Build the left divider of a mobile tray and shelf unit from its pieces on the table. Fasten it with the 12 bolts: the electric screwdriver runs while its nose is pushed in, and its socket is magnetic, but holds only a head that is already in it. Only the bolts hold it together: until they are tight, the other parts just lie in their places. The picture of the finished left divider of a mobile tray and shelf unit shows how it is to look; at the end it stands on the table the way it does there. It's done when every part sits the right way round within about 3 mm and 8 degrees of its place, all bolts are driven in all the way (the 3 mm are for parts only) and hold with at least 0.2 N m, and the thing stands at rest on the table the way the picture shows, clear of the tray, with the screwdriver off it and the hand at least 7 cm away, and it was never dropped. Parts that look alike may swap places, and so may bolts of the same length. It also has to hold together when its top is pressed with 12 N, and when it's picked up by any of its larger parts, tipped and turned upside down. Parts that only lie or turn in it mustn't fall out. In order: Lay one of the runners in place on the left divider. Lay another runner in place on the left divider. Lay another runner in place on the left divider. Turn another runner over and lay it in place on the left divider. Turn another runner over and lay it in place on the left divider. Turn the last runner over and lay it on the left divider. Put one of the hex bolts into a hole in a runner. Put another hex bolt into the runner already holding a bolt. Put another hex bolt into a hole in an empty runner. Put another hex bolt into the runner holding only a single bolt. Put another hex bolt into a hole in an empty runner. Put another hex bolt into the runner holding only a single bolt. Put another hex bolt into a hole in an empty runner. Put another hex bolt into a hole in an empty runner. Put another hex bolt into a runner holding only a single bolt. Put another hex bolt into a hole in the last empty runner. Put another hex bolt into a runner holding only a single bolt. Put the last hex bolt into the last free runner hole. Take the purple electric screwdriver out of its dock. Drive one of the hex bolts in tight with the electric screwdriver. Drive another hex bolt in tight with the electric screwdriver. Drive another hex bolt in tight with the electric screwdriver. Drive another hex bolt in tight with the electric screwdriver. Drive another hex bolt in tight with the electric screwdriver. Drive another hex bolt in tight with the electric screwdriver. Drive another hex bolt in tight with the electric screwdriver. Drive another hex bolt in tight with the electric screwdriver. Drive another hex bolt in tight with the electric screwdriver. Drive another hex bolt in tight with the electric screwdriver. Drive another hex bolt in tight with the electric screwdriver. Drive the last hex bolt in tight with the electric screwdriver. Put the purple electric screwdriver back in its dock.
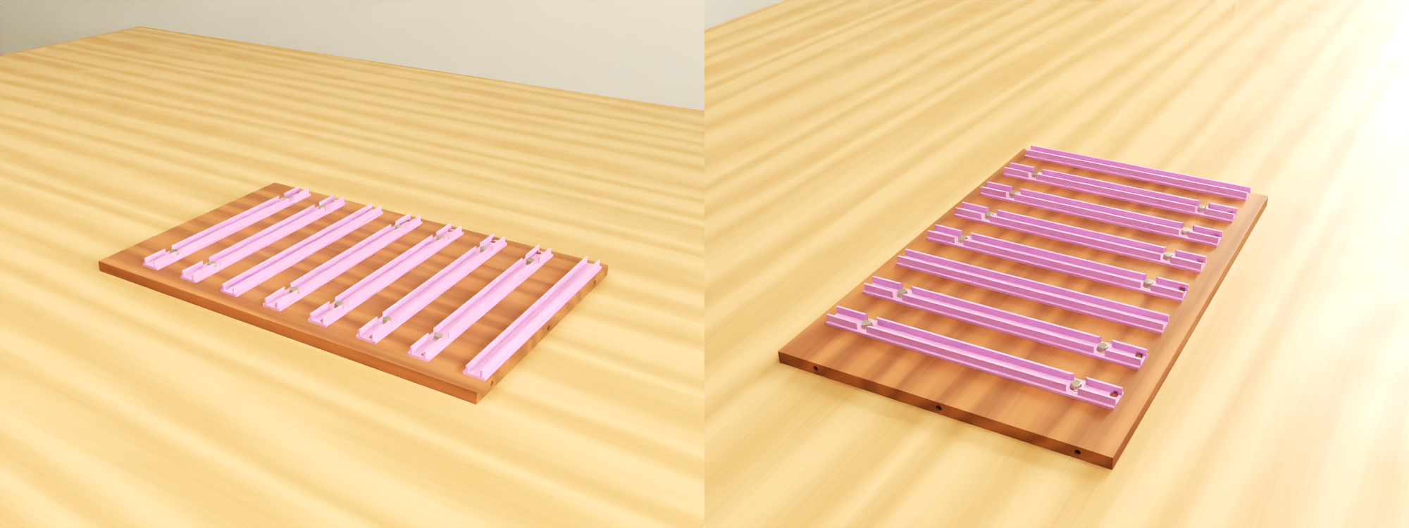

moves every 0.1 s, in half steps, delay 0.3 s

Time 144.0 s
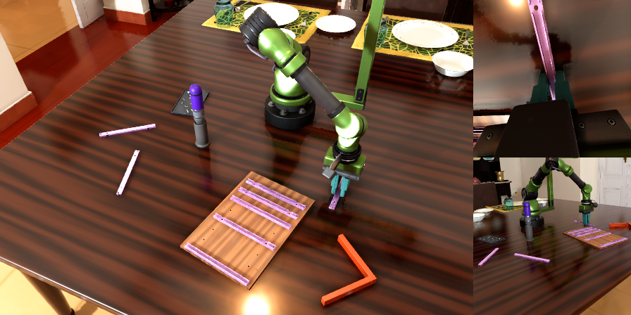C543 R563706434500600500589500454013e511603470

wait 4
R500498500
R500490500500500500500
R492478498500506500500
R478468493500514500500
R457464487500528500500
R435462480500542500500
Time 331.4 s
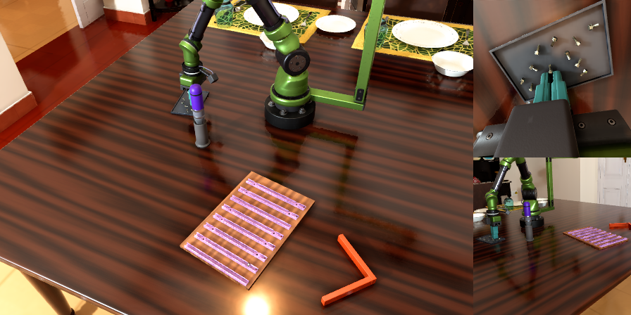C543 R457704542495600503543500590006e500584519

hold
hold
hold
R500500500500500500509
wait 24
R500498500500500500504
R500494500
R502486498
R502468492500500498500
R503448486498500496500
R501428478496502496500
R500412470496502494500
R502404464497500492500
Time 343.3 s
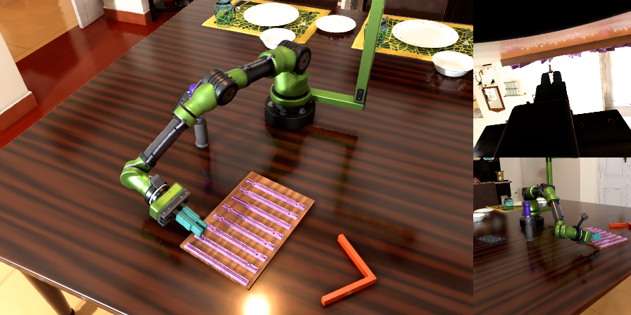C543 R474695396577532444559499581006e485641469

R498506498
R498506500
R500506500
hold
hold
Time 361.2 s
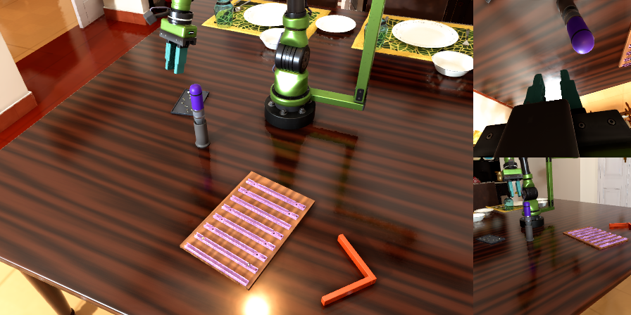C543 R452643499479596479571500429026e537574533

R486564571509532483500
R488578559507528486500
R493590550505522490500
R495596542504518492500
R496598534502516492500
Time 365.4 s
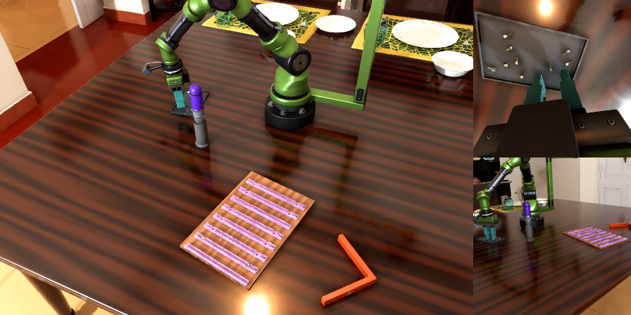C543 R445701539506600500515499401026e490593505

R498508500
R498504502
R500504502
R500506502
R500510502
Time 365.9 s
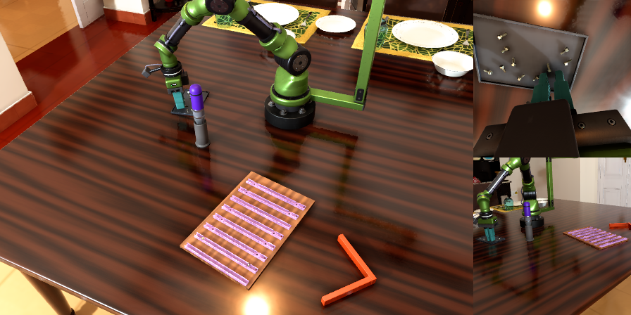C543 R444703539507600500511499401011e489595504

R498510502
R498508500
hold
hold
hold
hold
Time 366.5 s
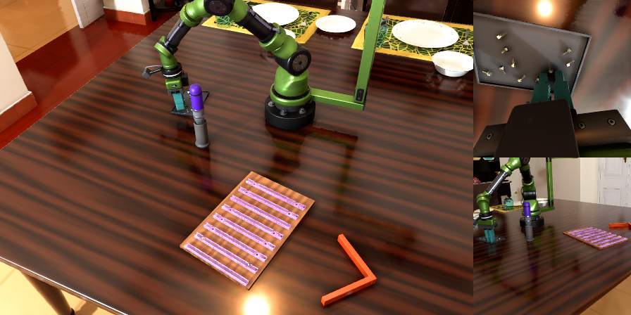C543 R444705539507600500511500401011e488596505

hold
hold
hold
hold
hold
hold
hold
hold
hold
hold
hold
R500506500
R500504500
hold
R500504498
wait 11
R502504496
hold
R504504496500500500500
hold
hold
hold
hold
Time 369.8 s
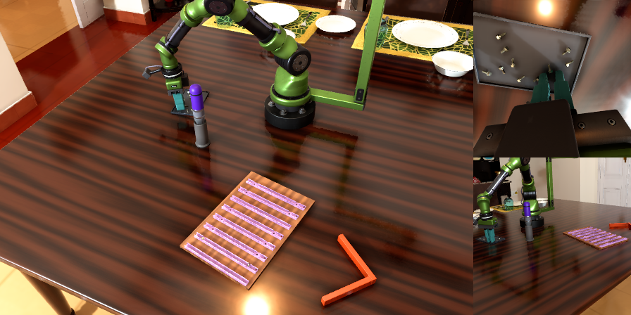C543 R444705539506600501511500401011e488596504

hold
hold
hold
hold
hold
hold
R502502498
R502502500
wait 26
R502500502
hold
hold
hold
hold
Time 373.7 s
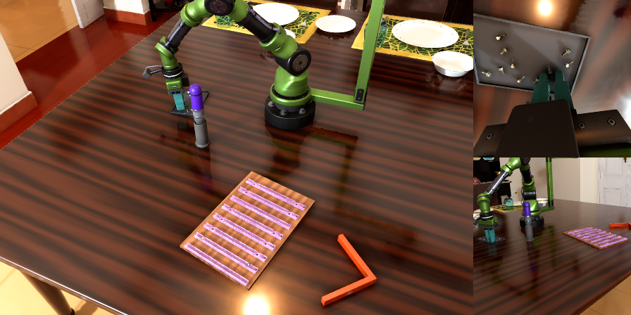C543 R444705539506600500511500401011e488596504

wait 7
R500500500500500500497
R500500500500500500509
hold
hold
hold
R500500500500500500497
hold
hold
R500500500500500500509
R500500500500500500497
hold
hold
R500500500500500500497
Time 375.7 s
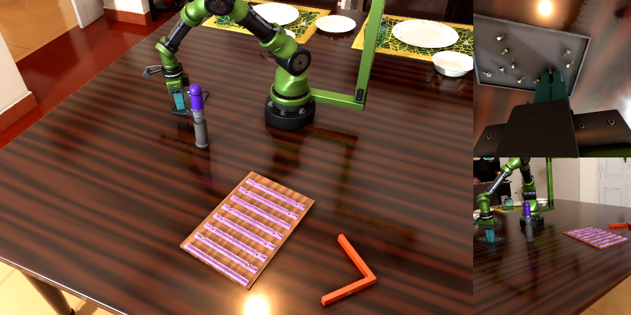C543 R445705539506600501511500401006e488596504

hold
hold
hold
R500500500500500500509
R500500500500500500509
R500500500500500500509
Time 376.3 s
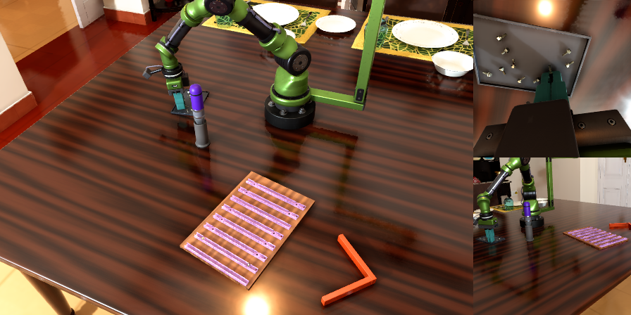C543 R445705539506600501511500401005e488596504

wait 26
R500498500500500500504
R500492500
R500482498
R502462492500496502500
R503442486500494504500
R505422480500492504500
R508410474498490504500
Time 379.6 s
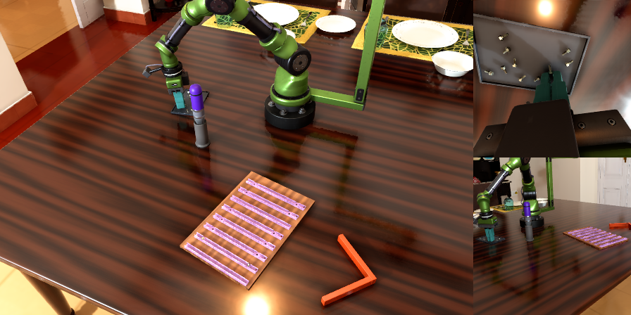C543 R445703539506600501511500401006e489595504

R510402471498488504500
R512400469500488504500
R512402469500488506500
R510406465498486506500
R511406459498484506500
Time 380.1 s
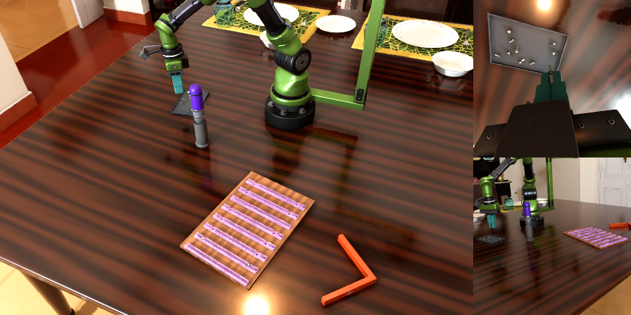C543 R446682534502600500519500402005e505584505

R515408451498480508500
R518414441495476510500
R522426429493472512500
R529444420491468513500
R534462412491464515500
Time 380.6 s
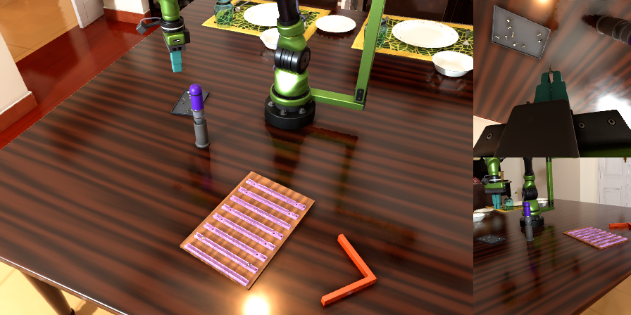C543 R450656523495600499533500406005e526575517

R538478402489460517500
R541490396487456517500
R541494396485456515500
R540494400483456513500
R542496400481456513500
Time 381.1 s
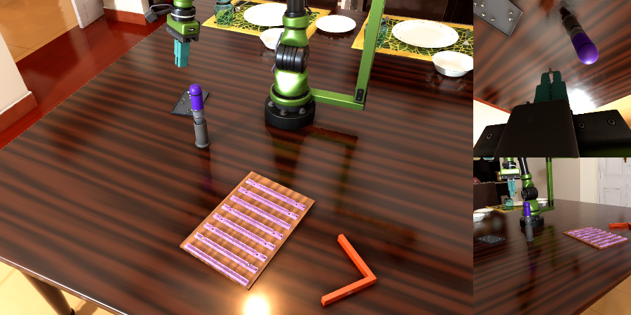C543 R458643501483598488560500420005e538575538

R542496400479456511500
R542494402479456511500
R542494402479456509500
R544502403478456507500
R544508401478456505500
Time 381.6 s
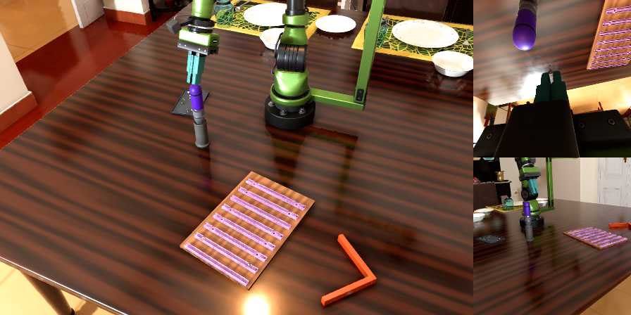C543 R469642475481592466587500451005e538576544

R544514399478456503500
R542518400478458503500
R538524408478460501500
R531530416480462499500
R527534420480464499500
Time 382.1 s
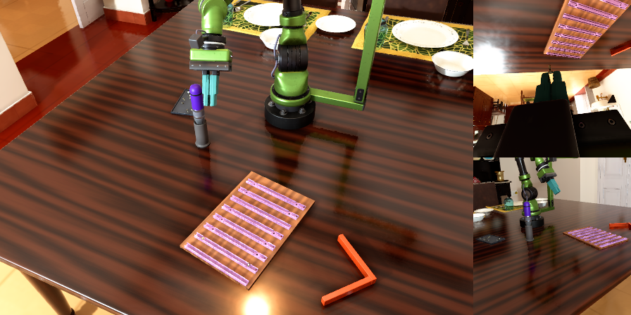C543 R481643448495582444599499489005e533575538

R525540421480464499500
R525548423480466497500
R527554426480466495500
R529560428482466493500
R529564428484466493500
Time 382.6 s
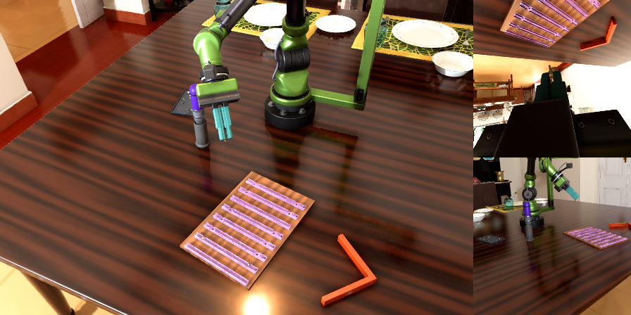C543 R490651426518571432597499525005e536576507

R528568430484466493500
R528568432485468491500
R526570434487470491500
R524574435489470491500
R522578435489470491500
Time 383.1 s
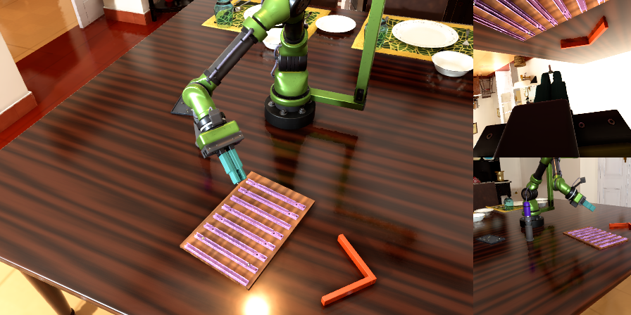C543 R497665408541560431586499551005e529590478

R520578435491472489500
R517570447493478492500
R514558463494484494500
R509540477496490498500
R505526488498494500500
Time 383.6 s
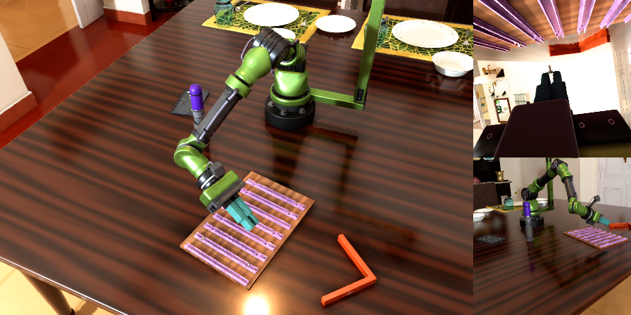C543 R504687389567546442566499575005e516614460

R502512494
hold
hold
hold
hold
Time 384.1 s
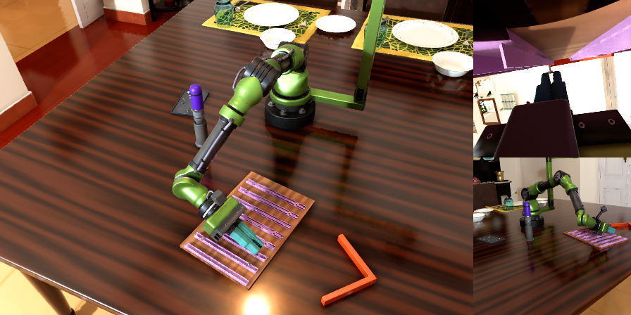C543 R507697383573542447559500581005e511627456

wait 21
R502500500
R502502500
R502504500
R502506500
R500506498
R500506498
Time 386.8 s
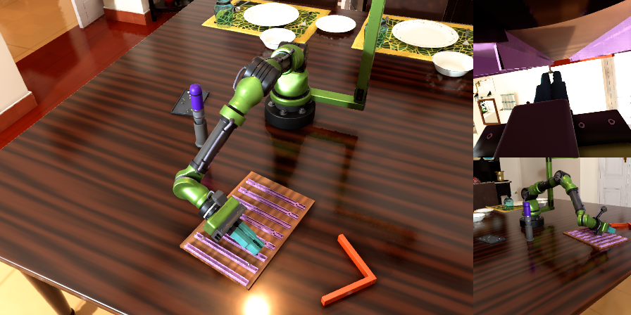C543 R507697383573542447559500581005e511626456

R500504500
R500504500
R500504500
hold
hold
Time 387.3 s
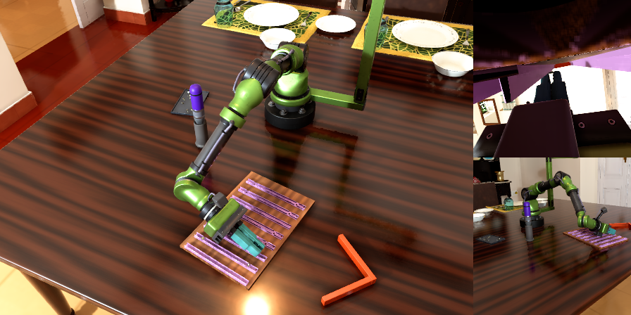C543 R507698383573542447559500581005e511627456

hold
hold
hold
hold
hold
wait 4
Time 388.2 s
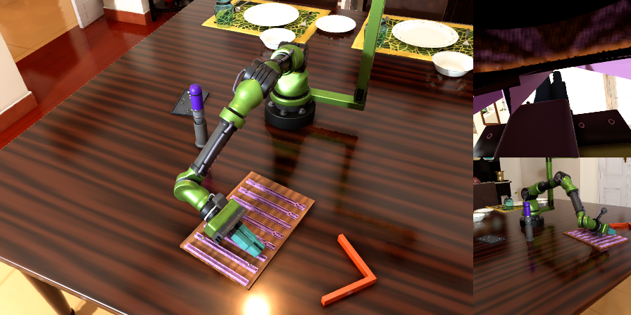C543 R507699383573542447559500581005e511628456

R500502500
R500504502
R500506502
R500506500
hold
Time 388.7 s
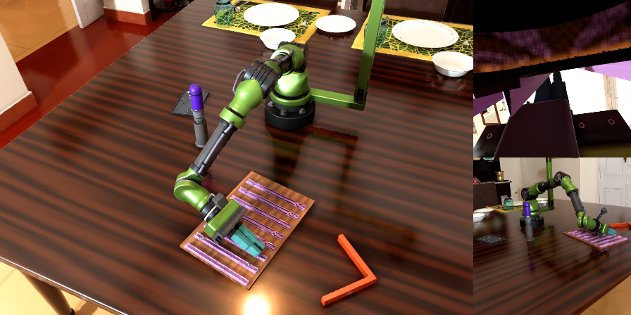C543 R507699383573542447559500581005e511628456

hold
hold
hold
hold
hold
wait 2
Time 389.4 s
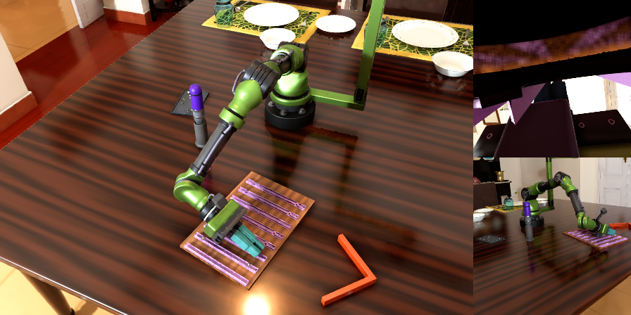C543 R507699383573542446559500581005e511628456

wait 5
R502504500
hold
hold
R500504500
hold
hold
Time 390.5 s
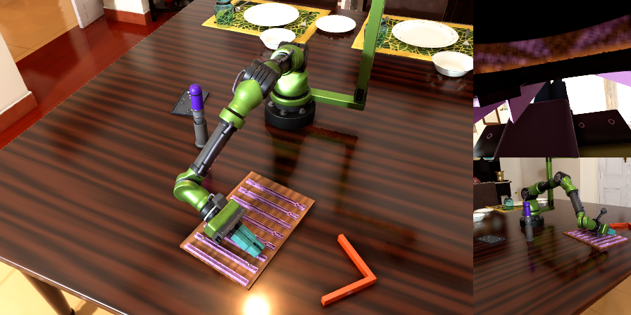C543 R507699383573542446559500581005e511628456

hold
hold
hold
hold
hold
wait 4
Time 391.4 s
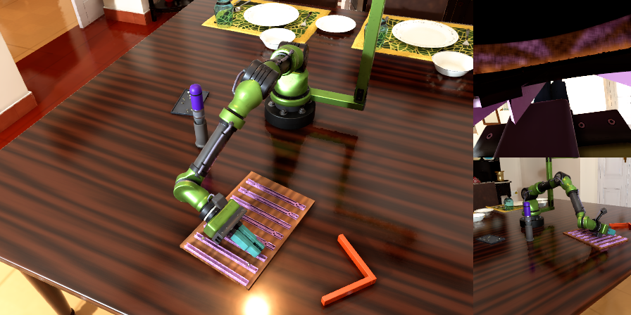C543 R507699383573542447559500581005e511628456

hold
hold
R500502500
hold
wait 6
R498500500
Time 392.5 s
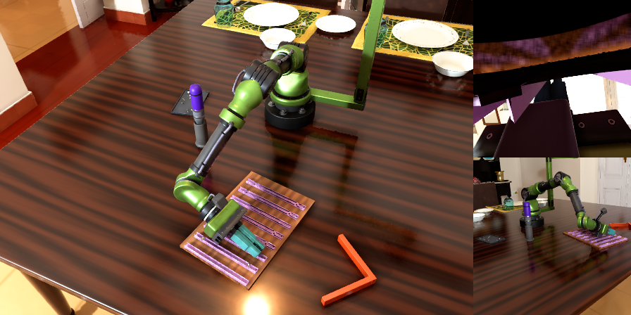C543 R507699383573542447559500581005e511628456

hold
hold
R498500500500500500500
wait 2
R498500500500500500515
R498500500500500500509
hold
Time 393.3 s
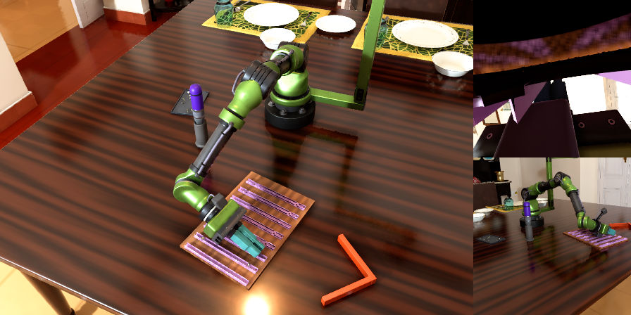C543 R507699383574542447559499581005e510628456

R500500500
hold
R502496498
R502492498500500500514
R500486500
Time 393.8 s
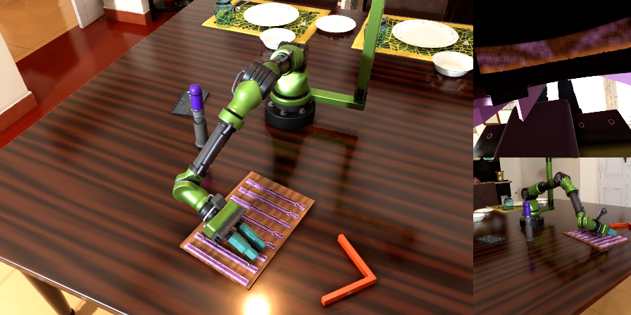C543 R507699383574542447559499581018e510628456

R500486500
R500490500
hold
hold
hold
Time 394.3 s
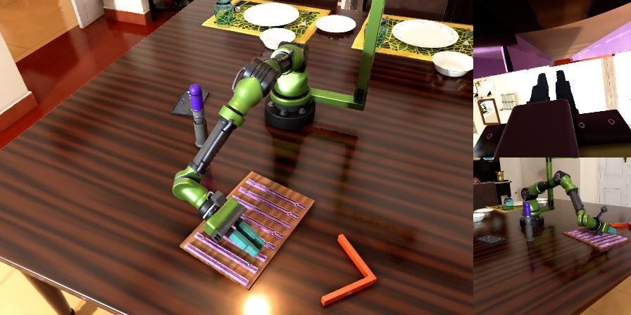C543 R507696382573542447559499581023e511627456

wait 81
R500500500500500500503
R500496504
R497488512502502502500
R493472524504502504500
R488456537506502506503e517446517
R483440551505502508495
R480428561507502510500
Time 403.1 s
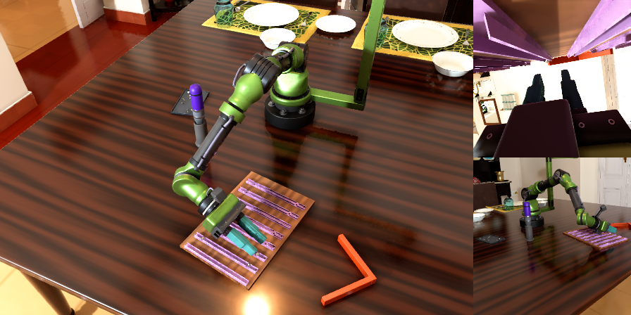C543 R506694384573543447560499580031e511625457

R476424567509504513500
R474426570509504513505
R473428572511502511500
R471428574511502511500
R471432576511504513500
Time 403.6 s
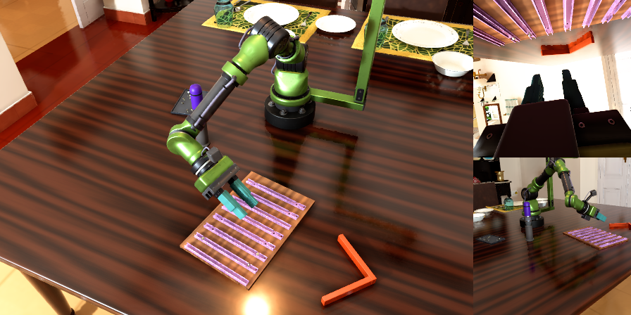C543 R501677399566553447562500578026e516606465

R473438578511504513500
R473442580513504513500e523454556
R471444582513504513500
R471446586513504513500
R466448590513504513500
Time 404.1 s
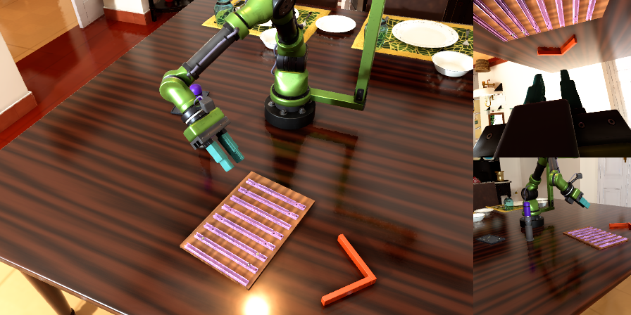C543 R494659419558565450565500576026e521589481

R464454592515506515500
R462462590515506515500
R462470592515504515500
R462480596515506513500
R464488598517506513500
